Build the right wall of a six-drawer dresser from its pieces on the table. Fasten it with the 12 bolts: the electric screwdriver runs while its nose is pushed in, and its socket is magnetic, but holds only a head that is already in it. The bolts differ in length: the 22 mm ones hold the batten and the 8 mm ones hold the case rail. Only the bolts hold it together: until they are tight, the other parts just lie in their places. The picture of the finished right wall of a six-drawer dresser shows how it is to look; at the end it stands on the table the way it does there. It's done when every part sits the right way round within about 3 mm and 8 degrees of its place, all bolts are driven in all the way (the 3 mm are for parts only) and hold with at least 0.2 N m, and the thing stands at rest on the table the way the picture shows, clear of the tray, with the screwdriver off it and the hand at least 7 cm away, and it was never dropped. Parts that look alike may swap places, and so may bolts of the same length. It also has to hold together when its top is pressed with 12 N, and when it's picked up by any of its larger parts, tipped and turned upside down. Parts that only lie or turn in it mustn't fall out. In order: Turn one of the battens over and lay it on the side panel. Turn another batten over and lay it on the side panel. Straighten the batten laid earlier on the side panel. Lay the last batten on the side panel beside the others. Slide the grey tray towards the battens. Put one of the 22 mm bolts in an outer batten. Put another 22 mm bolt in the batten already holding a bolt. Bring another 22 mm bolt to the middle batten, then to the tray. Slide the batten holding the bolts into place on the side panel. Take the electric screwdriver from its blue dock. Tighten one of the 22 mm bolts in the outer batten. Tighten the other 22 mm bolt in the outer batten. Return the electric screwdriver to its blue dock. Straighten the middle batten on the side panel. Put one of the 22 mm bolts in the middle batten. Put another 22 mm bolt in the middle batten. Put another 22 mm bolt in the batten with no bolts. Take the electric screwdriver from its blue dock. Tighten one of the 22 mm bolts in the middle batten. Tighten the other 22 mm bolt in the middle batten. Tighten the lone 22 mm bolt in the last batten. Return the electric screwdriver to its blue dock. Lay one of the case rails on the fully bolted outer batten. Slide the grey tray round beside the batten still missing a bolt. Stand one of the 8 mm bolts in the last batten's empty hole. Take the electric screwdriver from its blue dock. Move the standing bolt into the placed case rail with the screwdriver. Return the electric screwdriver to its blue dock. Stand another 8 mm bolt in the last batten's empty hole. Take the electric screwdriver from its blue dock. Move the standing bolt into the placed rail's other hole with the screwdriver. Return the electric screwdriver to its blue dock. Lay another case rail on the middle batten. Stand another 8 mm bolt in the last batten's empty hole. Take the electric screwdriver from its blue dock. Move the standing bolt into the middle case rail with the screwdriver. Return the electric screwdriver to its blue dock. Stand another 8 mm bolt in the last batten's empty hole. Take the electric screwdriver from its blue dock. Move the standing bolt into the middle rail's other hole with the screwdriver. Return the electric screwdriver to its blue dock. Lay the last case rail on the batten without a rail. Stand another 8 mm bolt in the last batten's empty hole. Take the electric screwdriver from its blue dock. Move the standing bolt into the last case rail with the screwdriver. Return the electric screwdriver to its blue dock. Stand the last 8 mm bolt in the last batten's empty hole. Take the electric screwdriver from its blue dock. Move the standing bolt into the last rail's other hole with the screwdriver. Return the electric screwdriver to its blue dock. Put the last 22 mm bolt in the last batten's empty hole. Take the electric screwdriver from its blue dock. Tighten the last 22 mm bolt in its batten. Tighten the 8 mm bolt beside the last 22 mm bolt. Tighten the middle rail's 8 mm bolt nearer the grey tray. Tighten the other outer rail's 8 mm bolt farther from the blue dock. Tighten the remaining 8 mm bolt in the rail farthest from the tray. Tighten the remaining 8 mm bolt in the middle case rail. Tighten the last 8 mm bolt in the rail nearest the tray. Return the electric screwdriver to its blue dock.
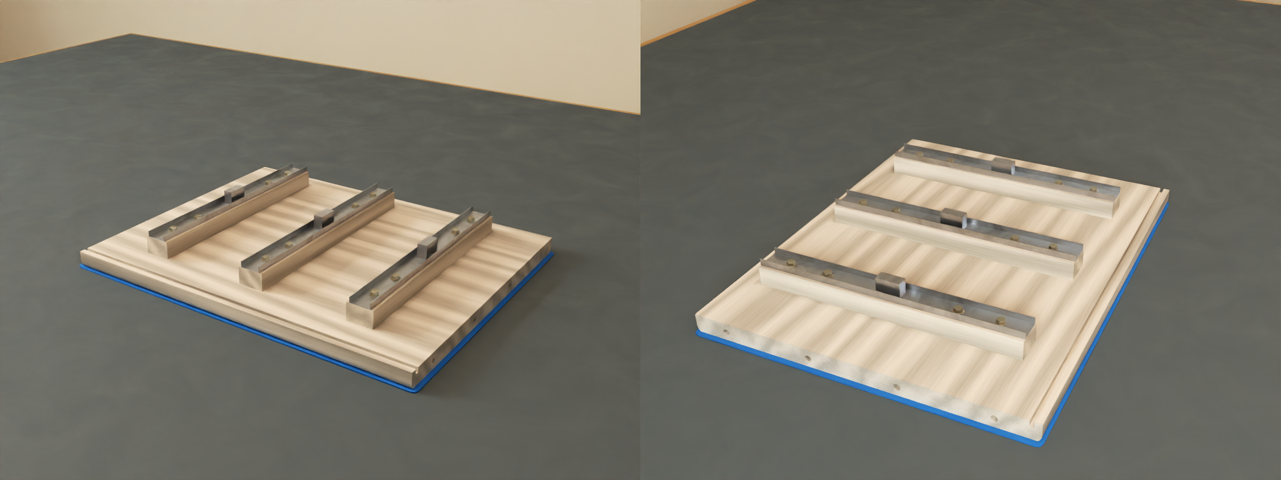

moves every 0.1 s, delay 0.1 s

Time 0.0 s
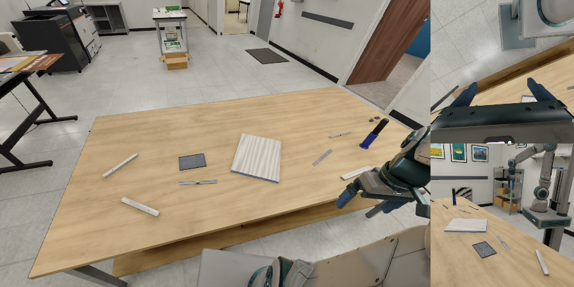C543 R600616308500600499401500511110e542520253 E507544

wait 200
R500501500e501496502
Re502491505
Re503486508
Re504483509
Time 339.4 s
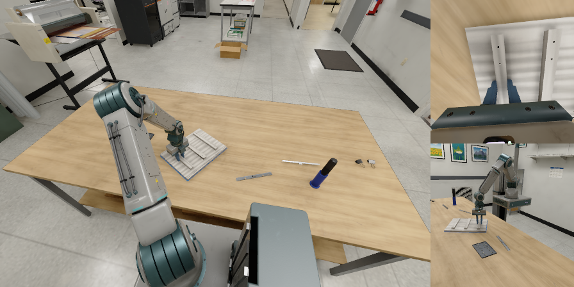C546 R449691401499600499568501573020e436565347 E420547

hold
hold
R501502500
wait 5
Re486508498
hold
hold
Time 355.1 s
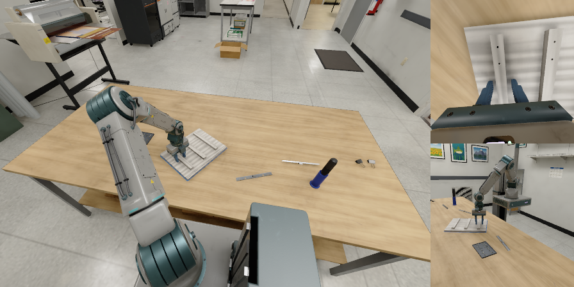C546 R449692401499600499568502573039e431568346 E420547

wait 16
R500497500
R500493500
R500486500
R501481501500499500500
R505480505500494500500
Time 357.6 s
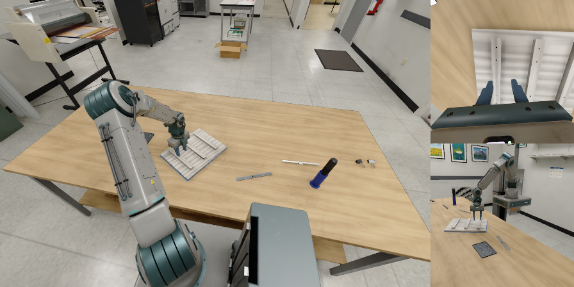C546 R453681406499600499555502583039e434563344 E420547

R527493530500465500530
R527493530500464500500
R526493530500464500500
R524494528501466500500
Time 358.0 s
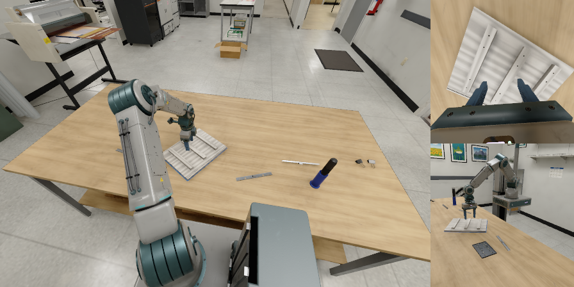C546 R463678417500600498510502599069e445565351 E420547

R521495525501470500500
R515497519500478500500
R510497512500486500500
R504499506500493500500
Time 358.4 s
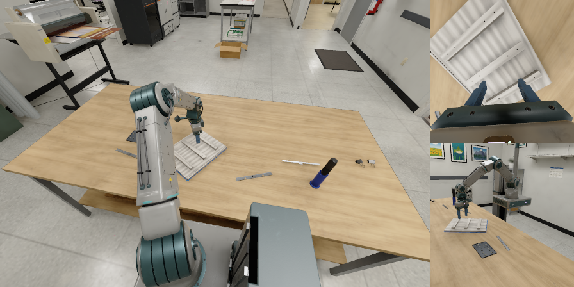C546 R472676428500600499469501595069e455570356 E420547

R502499502
hold
hold
hold
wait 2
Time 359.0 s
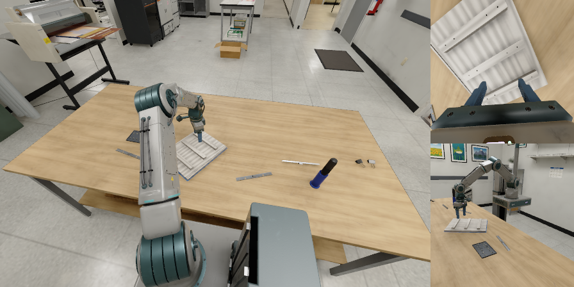C546 R473676429500600499463501593069e456571357 E420547

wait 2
B501500500
B507500499
R501500500 B517500498
R501500500 B528500497
R501500500 B538500496
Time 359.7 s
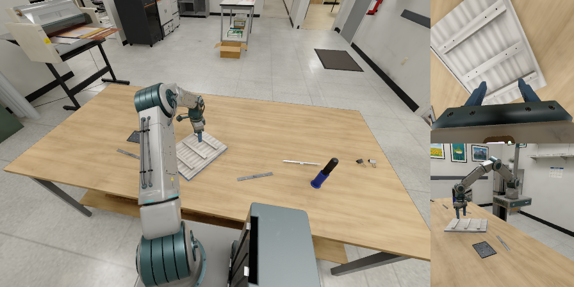C546 R473676429500600499463501593069e456570357 E420547

R502500500 B547500495
R502500500500501500500 B556500494
R502500500 B562500493
R502500500 B567499492
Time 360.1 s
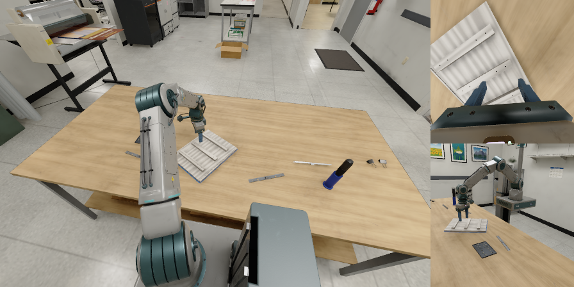C546 R474676429500600499463501593069e456570357 E420547

R503500500 B571499491
B573499492
R499500500 B574500494
B573500493
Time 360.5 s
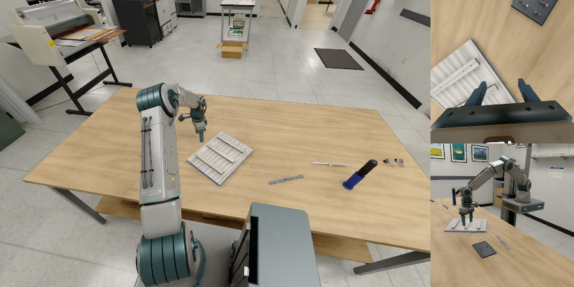C546 R475676429500600499464501593069e454571357 E420547

B570499492
R501500500 B566499491
B560499493
R498500500 B553500496
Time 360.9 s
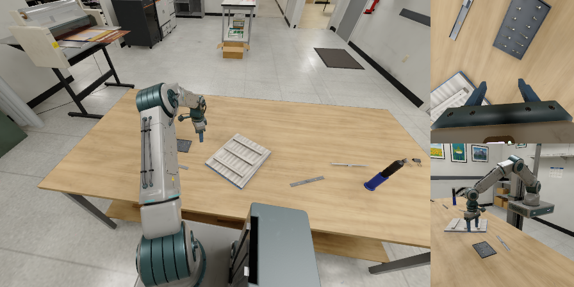C546 R475676429500600499464501593069e455571357 E420547

R496500500 B545500497
R497499500 B536500497
R499499500 B526500497
B515500498
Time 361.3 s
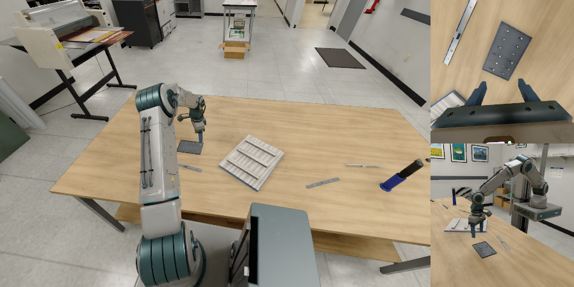C546 R474676429500600499464501593069e456571357 E420547

R499500500500499500500
R498500499
R498500499
hold
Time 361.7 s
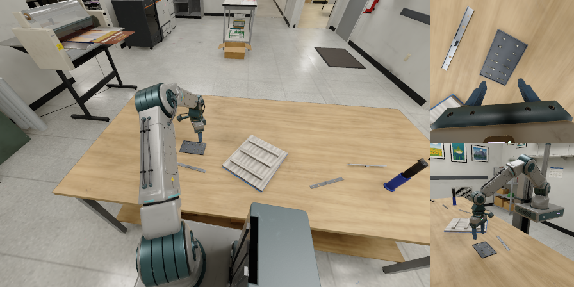C546 R473676429500600499463501593069e456571357 E420547

hold
hold
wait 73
R500500500500500500540
R498502499500503500500
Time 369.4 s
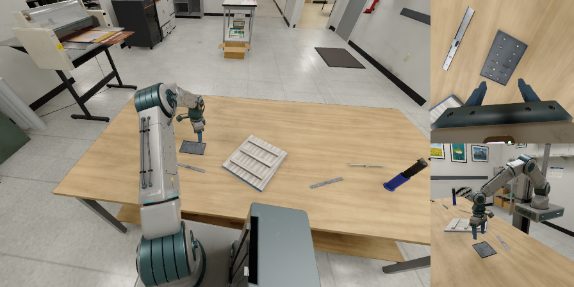C546 R473676429500600499463501593069e456570356 E420547

R495504499500507500500
R491509498500514500500
R488514496500521500500
R485519495500525500500
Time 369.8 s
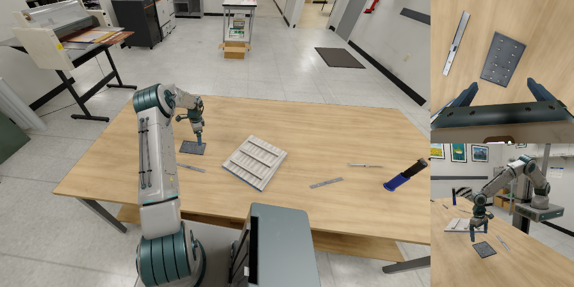C546 R471677429500600499472501596109e454571357 E420547

R484521494501527500500
R486521496501523500500
R489521497500517500500
R494519498500510500500
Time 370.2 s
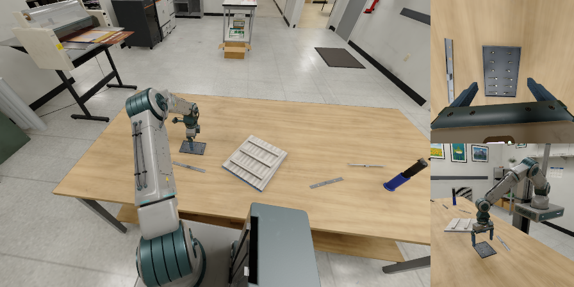C546 R465687427500600499510501599109e447577358 E420547

R497517499
R499512499
R500508500
R500504500
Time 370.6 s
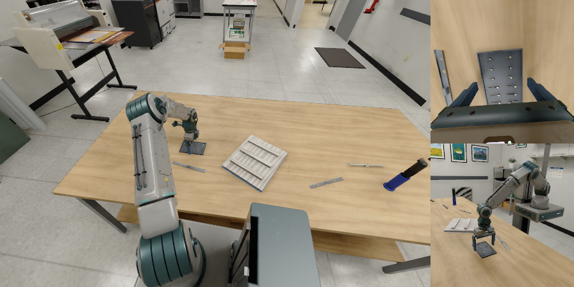C546 R464693426500600499516501599109e446580359 E420547

hold
hold
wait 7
R500501500
R501503500
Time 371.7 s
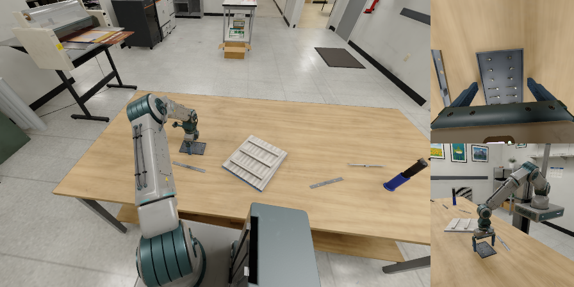C546 R464693426500600499516501599109e446581359 E420547

R501503500
R500502500
R499502500
R499503500
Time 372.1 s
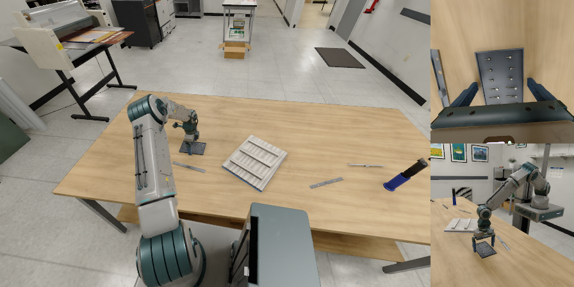C546 R464695426500600499516501599109e446582359 E420547

R500503500
R500502500
R500502500
R500502500
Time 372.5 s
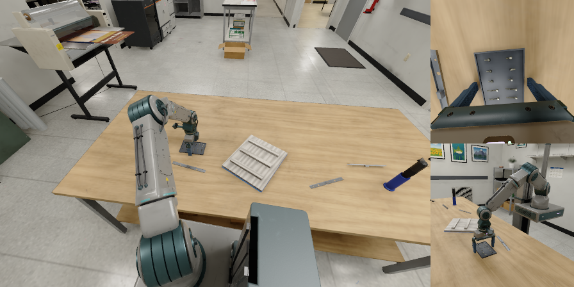C546 R464696426500600499516501599109e446582359 E420547

R500500500
hold
hold
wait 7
R500500500500500500460
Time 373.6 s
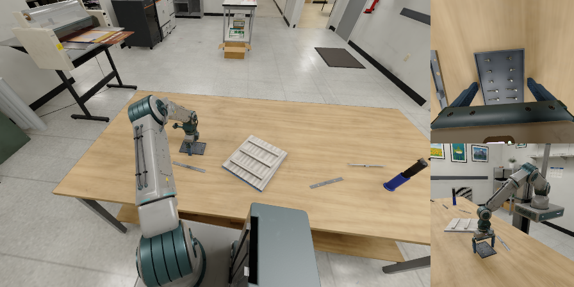C546 R464696426500600499516501599109e447582360 E420547

R500500500500500500460
R500500500500500500460
R500500500500500500490
R500500500500500500490
R500500500500500500490
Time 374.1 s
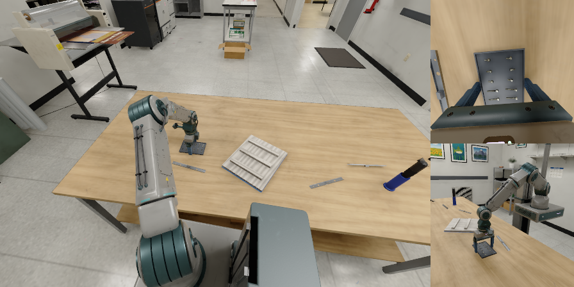C546 R464696426500600499516501599095e447582360 E420547

hold
hold
hold
hold
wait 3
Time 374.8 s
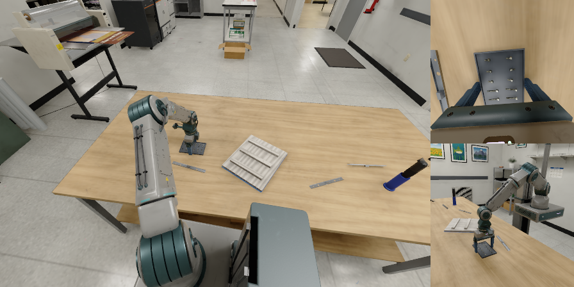C546 R464696426500600499516501599095e447582360 E420547

hold
hold
hold
hold
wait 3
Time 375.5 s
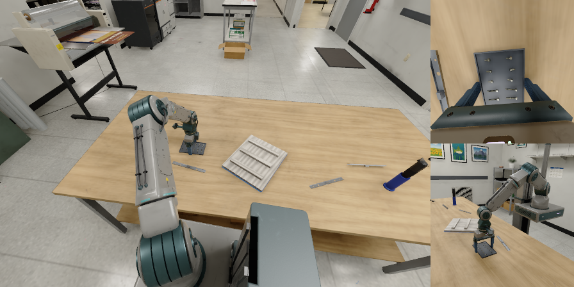C546 R464696426500600499516501599095e447582360 E420547

hold
hold
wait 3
R500499500
R501498500500499500500
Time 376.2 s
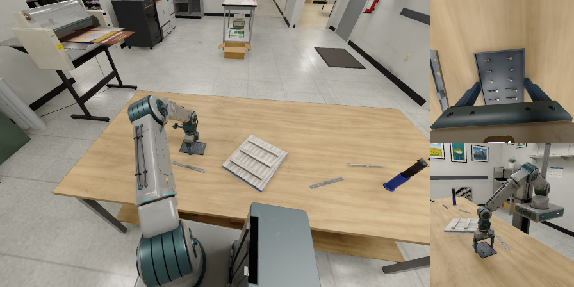C546 R464696426500600499516501599095e447582360 E420547

R503496500500498500500
R506495500500495500500
R509495499500492500500
R511495497500489500500
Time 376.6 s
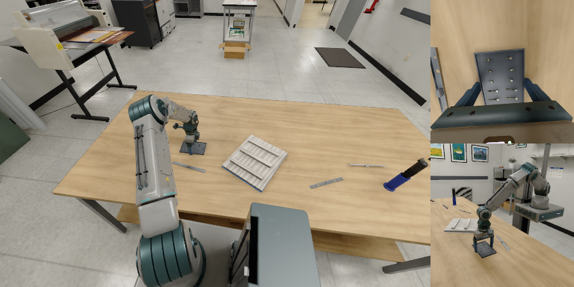C546 R465696426500600499513501599095e447582359 E420547

R513495496500487500500
R514496496500486500500
R515494495500486500500
R515494495500486500500
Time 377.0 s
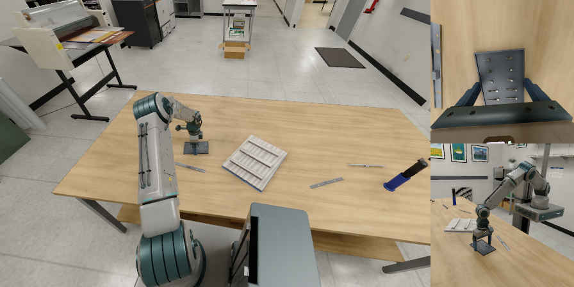C546 R470695425500600499495501600095e452580360 E420547

R514495496501486500500
R515497496500486500500
R514497496500486500500
R515496496500486500500
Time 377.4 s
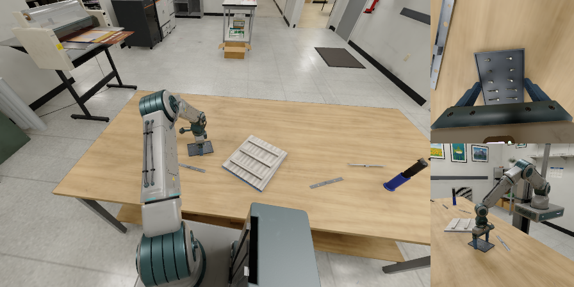C546 R475695423500600499475501597095e457578360 E420547

R514497495500486500500
R515497495500486500500
R515497496500486500500
R514496496500486500500
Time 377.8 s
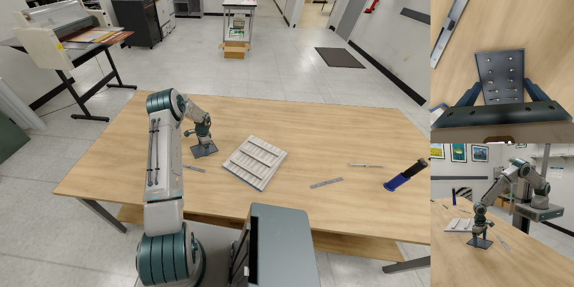C546 R482695421500600499453501589095e464576360 E420547

R514496496500486500500
R514497496500486500500
R514497496500486500500
R514497495500486500500
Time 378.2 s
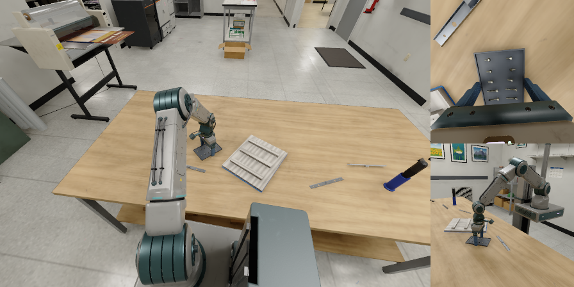C546 R488695420500600499436501577095e469575360 E420547

R513496496500487500500
R511497496500489500500
R508496498500493500500
R504497499500496500500
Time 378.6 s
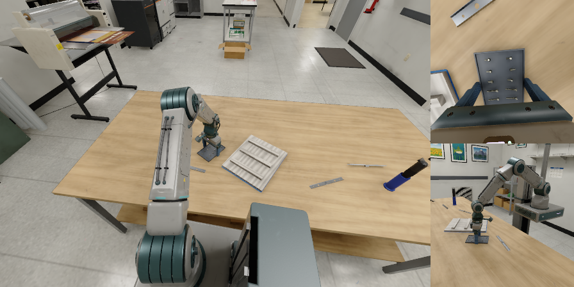C546 R493695419500600499424501565095e473574359 E420547

hold
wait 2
R500496499
hold
hold
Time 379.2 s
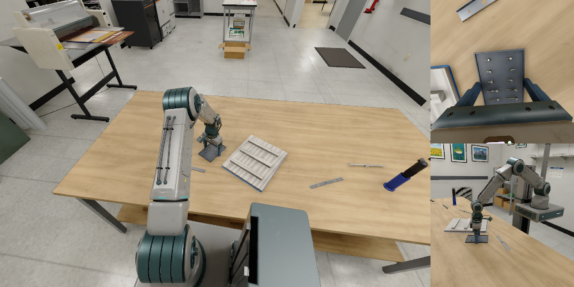C546 R493694419500600499423501564095e474574359 E420547

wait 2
R500497500
R500498500
hold
R500499499
hold
R500499499500499500500
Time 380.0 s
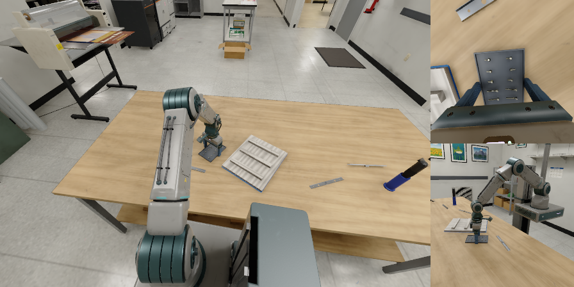C546 R493695419500600499423501564095e474574359 E420547

R500498500
R500499500
R500499500
R500499499
